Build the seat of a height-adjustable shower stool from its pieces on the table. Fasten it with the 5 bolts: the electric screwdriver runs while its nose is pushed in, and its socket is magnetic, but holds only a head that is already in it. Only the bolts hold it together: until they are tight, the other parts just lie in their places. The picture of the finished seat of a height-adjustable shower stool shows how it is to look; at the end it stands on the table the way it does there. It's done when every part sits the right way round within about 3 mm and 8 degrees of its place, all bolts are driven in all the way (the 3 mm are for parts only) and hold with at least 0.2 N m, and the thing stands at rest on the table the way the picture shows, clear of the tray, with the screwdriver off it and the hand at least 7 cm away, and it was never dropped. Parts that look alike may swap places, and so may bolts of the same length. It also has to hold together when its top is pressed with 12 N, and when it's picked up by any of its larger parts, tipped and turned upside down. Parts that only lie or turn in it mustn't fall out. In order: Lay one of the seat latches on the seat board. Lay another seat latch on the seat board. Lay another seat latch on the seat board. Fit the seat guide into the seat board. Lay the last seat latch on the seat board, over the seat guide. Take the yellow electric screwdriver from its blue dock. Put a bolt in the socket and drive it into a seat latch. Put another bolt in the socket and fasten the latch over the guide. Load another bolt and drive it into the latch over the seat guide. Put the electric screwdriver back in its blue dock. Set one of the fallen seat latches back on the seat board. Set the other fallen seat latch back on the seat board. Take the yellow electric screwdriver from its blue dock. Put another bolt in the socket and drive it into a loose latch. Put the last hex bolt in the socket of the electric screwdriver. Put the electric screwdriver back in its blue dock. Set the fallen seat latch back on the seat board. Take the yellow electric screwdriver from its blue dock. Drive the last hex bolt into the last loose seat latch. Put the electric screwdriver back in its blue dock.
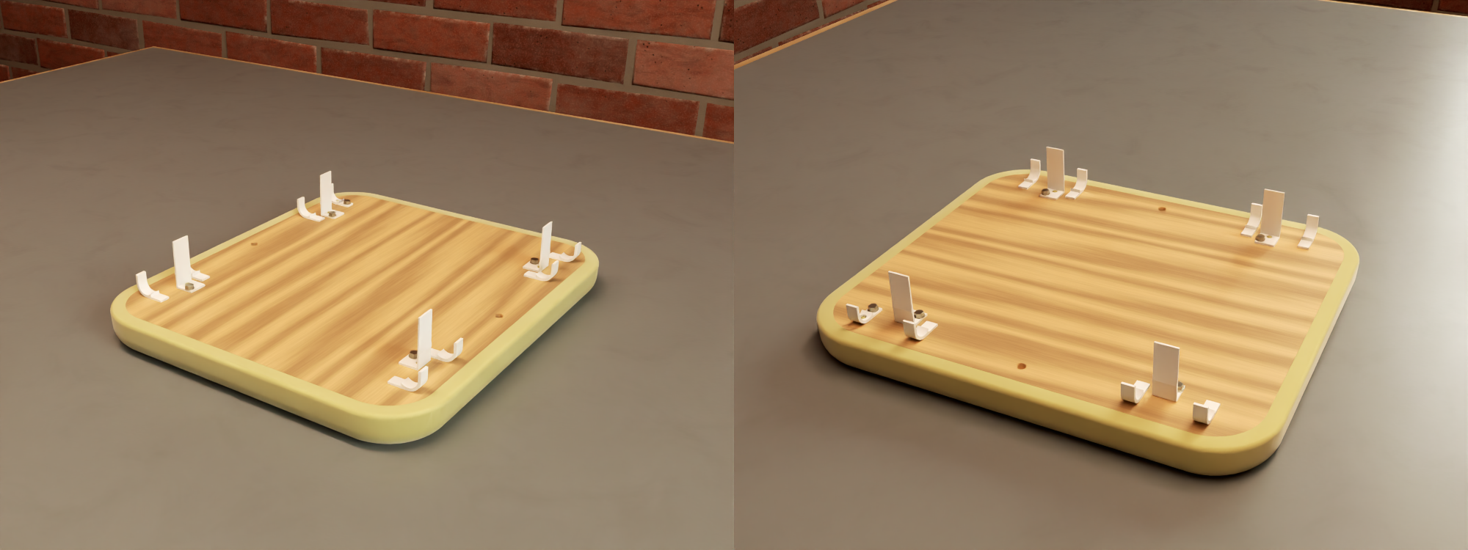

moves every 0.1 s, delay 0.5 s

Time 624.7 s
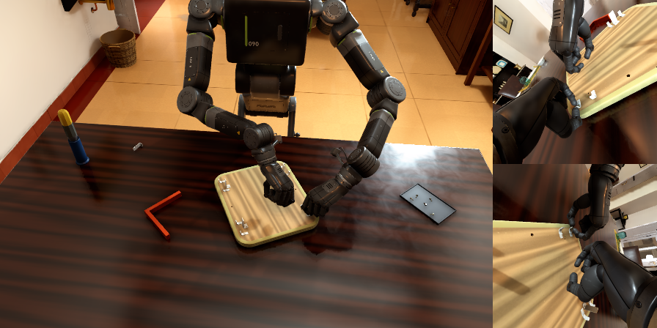C542 R521723446477592468581499441005t518532606i518562608m506543574r490540566l479539560e454681525 L551726438482597482589524538000t518465606i519444608m507456567r490458558l478460553e615672521

Ll500500502
Lr500501501
hold
Lr500501501
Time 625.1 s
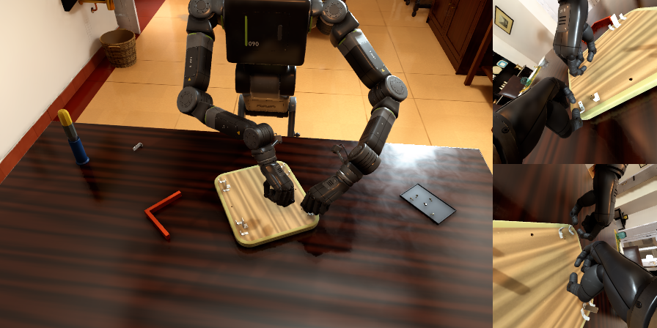C542 R521723446477592468581499441005t518532606i518562608m506543574r490540566l479539560e454681525 L551723438482597482589524538004t518467606i519439608m506456573r490458563l478460557e616671521

hold
hold
hold
hold
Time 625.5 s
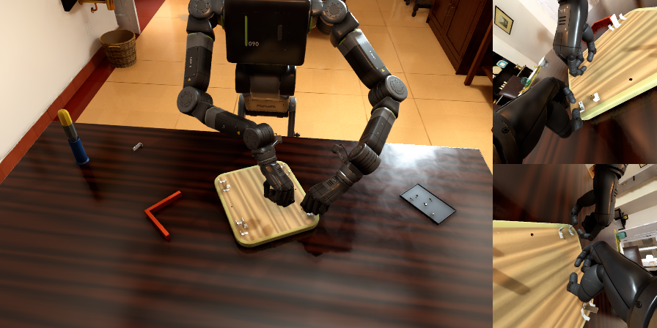C542 R521723446477592468581499441005t518533606i518562608m506543574r490540566l479539560e454681525 L551723438482597482589524538004t518467606i519439608m506456574r490459565l478461559e616671521

hold
hold
hold
hold
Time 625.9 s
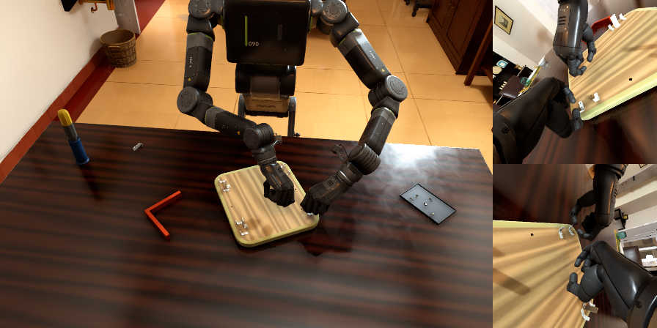C542 R521723446477592468581499441005t518532606i518562608m506543574r490540566l479539560e454681525 L551723438482597482589524538004t518467606i519439608m506456574r490460566l478460559e616671521

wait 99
R499498501 L499498501
R499492501 L500492501
R499485501 L500486501
R499483501 L500484501
R499486501 L499485501
R499492501 L499490500
R499497501
L499499501
hold
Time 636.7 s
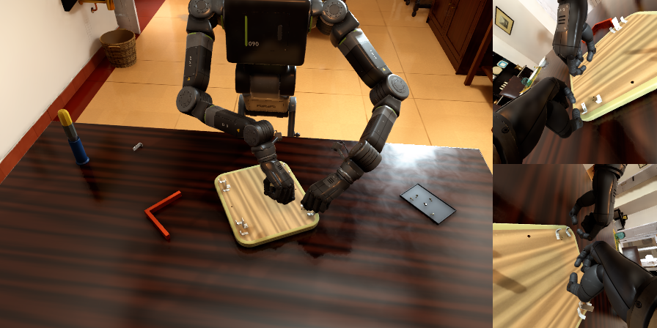C542 R521720446477592468581499441005t518533606i518562608m506543574r490540566l479539560e454681525 L551720438482597482589524538004t518467606i519439608m506456574r490460566l478460559e617670520

hold
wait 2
B501505500
B502514500
B504525500
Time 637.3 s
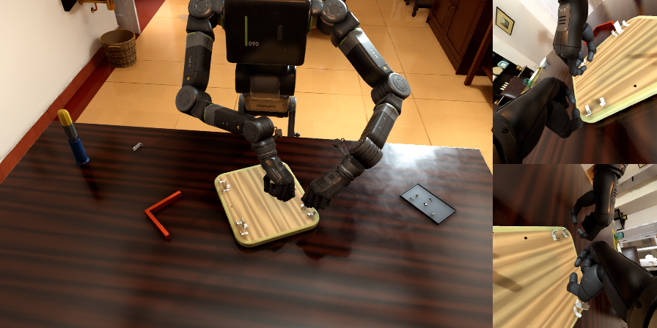C542 R521717446477592468581499441005t518532606i518562608m506543574r490540566l479539560e453680524 L551717438482597482589524538004t518467606i519439608m506456574r490460566l478460559e617669520

B506536500
B507545500
B508552500
B508556500
B508556500
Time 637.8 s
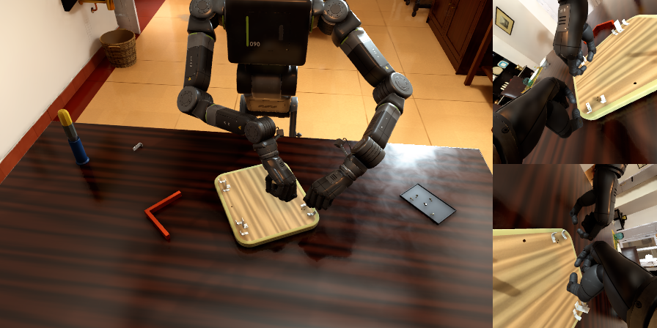C542 R524717445478592468581499441005t518532606i518562608m506543574r490540566l479539560e456680523 L554717437483597482589523538004t518467606i519439608m506456574r490460566l478460559e620669520

B508555500
B508550500
B507544500
B506536500
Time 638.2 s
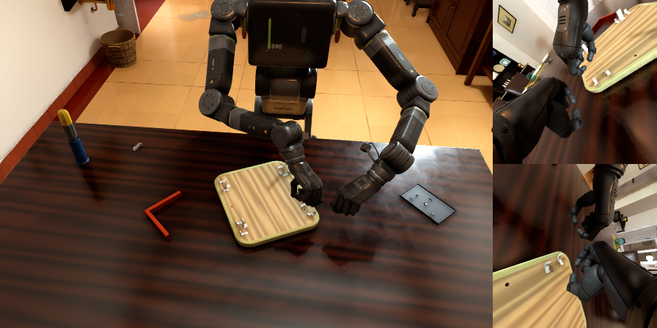C542 R545717439477592468581499441005t518533606i518562608m506543574r490540566l479539560e474679518 L574717431482597482589524538004t518467606i519439608m506456574r490460566l478460559e638669515

B504526500
B502513500
R497498502 L497497502
hold
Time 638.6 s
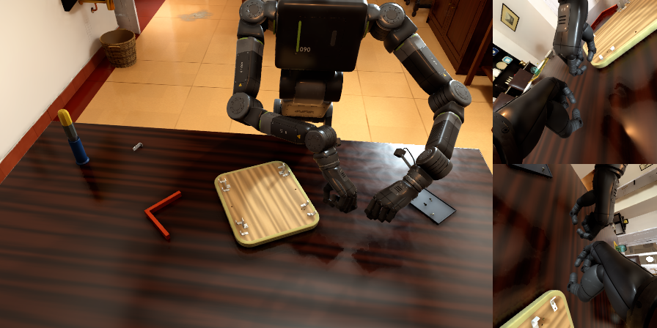C542 R567717434477592468581500441005t518533606i518562608m506543574r490540566l479539560e497680512 L597717426482597482589524538004t518467606i519439608m506456574r490460566l478460559e661669509

hold
hold
hold
hold
